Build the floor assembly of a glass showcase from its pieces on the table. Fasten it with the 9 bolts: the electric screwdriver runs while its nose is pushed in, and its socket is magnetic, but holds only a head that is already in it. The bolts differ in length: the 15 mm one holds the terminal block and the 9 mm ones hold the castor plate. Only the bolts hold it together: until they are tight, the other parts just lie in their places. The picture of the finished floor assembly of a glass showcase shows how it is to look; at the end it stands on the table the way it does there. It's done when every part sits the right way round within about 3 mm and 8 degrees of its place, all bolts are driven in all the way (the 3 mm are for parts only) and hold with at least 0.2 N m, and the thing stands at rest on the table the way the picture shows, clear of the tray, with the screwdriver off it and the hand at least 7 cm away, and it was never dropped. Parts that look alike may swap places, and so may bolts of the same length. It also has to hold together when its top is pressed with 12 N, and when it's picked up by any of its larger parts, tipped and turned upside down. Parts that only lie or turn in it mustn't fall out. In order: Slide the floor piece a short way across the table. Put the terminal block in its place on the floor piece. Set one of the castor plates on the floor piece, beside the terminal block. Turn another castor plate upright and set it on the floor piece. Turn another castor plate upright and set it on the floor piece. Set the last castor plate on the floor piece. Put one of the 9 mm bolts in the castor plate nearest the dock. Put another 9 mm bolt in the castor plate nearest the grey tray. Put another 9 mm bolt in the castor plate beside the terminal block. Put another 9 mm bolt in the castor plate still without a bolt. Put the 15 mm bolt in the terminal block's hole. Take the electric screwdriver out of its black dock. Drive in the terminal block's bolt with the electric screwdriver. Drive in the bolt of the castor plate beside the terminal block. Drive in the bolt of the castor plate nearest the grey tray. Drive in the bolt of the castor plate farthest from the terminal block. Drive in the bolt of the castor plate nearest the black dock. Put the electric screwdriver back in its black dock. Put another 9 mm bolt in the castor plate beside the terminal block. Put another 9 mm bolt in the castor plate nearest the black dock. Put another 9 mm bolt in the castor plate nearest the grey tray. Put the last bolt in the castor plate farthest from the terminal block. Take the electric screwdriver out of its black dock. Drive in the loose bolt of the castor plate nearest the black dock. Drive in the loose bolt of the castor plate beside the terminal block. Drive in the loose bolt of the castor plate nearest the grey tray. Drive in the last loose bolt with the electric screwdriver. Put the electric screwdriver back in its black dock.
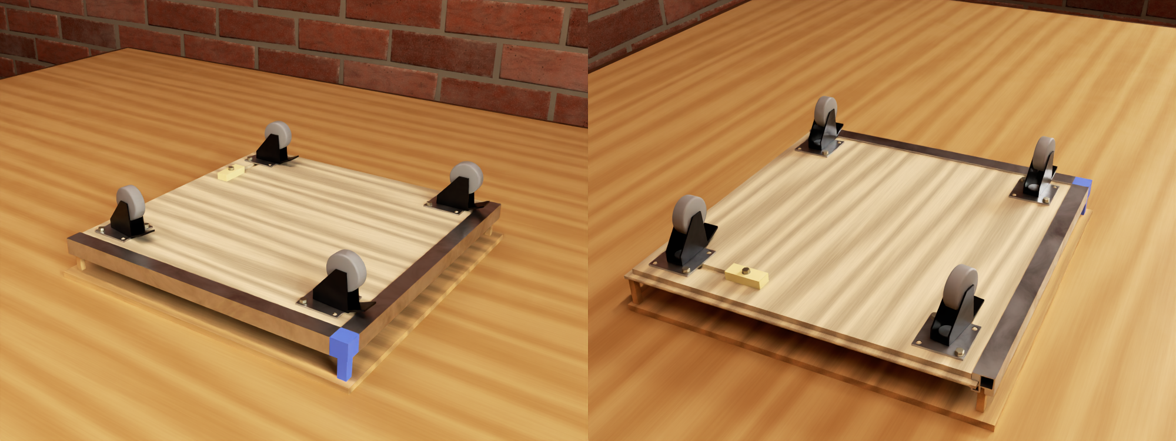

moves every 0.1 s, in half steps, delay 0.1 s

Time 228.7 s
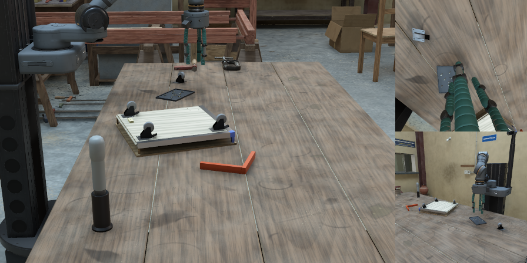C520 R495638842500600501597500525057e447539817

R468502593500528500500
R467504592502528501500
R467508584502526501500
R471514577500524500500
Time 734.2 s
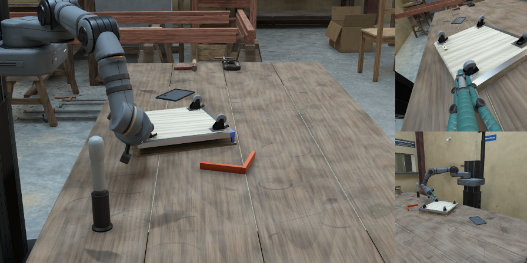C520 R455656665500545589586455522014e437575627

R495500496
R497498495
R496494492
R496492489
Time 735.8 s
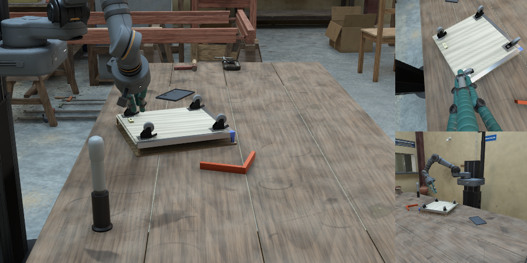C520 R455633663500576565586467538014e435532647

hold
hold
hold
hold
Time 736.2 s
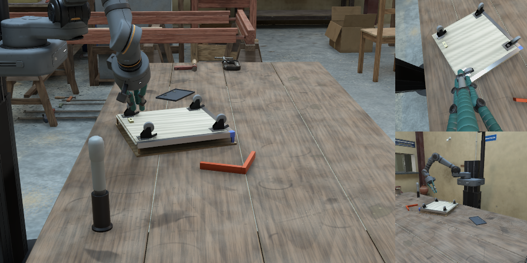C520 R455633663500577563587468538013e434530648

hold
hold
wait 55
R502500504500496497500
R502500510499492494500
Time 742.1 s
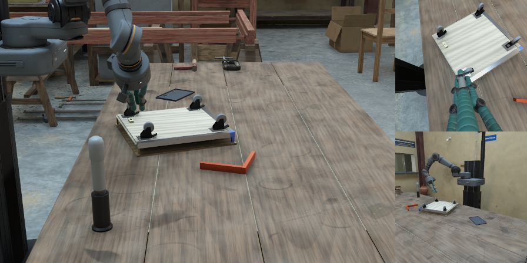C520 R455633663500577563586468539014e434531648

R504502521499486489500
R505502532497476482500
R506500543495466475500
R507500555494458469500
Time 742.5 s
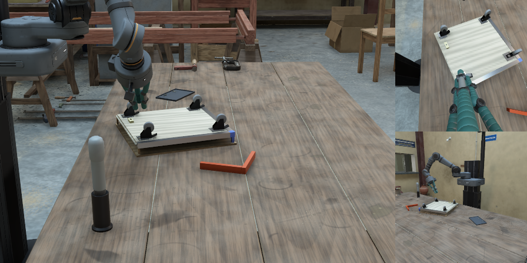C520 R456633668500578562576460551013e435529652

R506502562492454465500
R507502568492450462500
R507502570492446462500
R507504570492444465500
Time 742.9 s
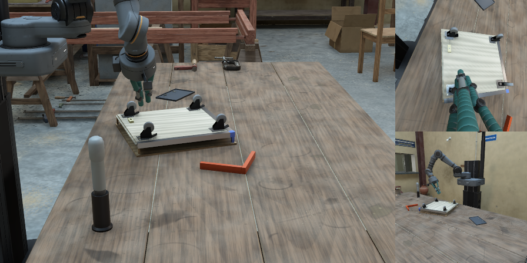C520 R458633683500582557539448576014e437524663

R508504569492446465500
R510504567492446465500e504486571
R510502567491444467500
R511502569492442468500
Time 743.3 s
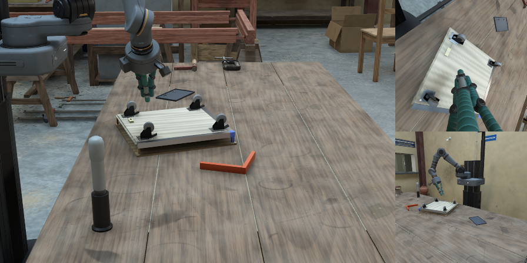C520 R459634696500585552496448585014e439520678

R511502569492442468500
R510504570492442468500
R509504572493442471500
R510502570491442472500
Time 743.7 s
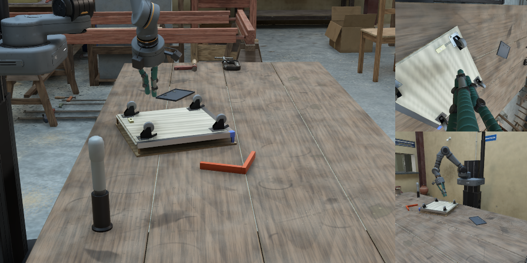C520 R462635711500589546447461575014e440517694

R511502569491442472500
R508502569493442474500
R508502569493440474500
R508502569493440474500
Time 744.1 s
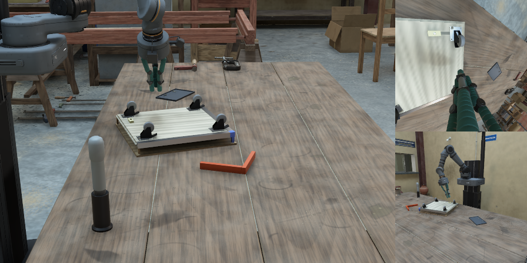C520 R464636729499592539410482540014e440515709

R508502569493440477500
R510502567492440478500
R510502567492440478500
R508500569492438478500
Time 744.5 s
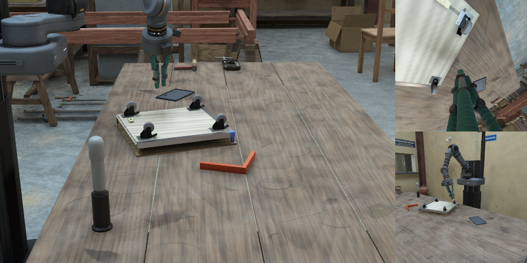C520 R466636744499594533400501494014e439515724

R508500569494438479500
R510504570492438481500
R510506570492438481500
R508504569493438484500
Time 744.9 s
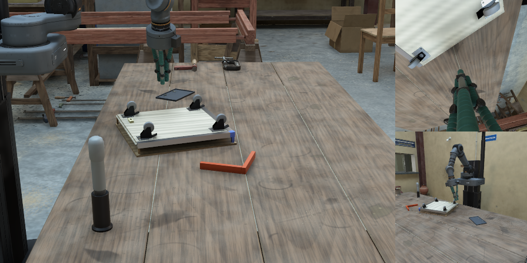C520 R467637759499596526416513448014e437515738

R508504569493438484500
R508504569493438484500
R510504570493436487500
R510504570492436488500
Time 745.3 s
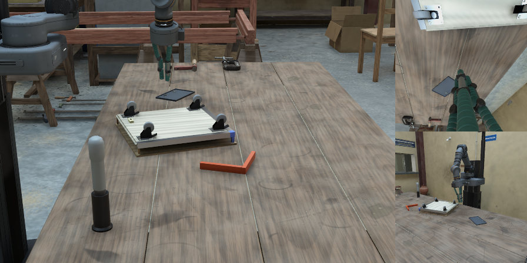C520 R469638775499598520452517414014e436517750

R511504569493438489500
R511502569493438489500
R511502569493436489500
R510504570495436491500
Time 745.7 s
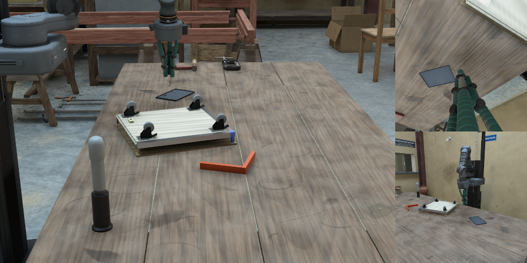C520 R471639790499599513500513401014e436522762

R508504569494436492500
R508502566492436494500
R508502566492436494500
R508504566494436495500
